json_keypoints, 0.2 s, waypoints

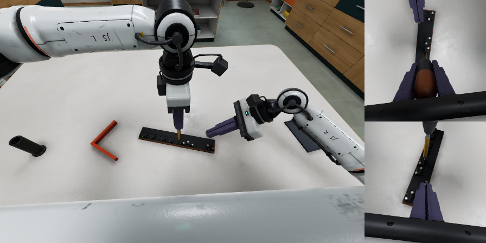R 387 -122 68, 6 69 -73, 100 -8 0, 2. L 386 -5 168, 0 0 -100, -100 0 0, 32. Base. Camera 141 -3 523, 56 -3 -83, -5 -100 0
{"right": {"points": [380.4, -204.7, 155.0, 376.5, -121.6, 67.9, 398.1, -123.4, 67.9]}, "left": {"points": [385.9, -5.4, 288.1, 360.4, -5.4, 168.0, 412.2, -5.3, 168.2]}, "base": [0.0, 0.0, 0.000]}

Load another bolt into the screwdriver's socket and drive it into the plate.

{"right": {"points": [381.5, -173.6, 126.6, 378.8, -90.0, 39.9, 399.1, -91.7, 40.0]}, "left": {"points": [385.7, -5.4, 289.1, 365.1, -5.6, 169.0, 407.2, -5.0, 169.2]}, "base": [0.0, -0.1, 0.000]}
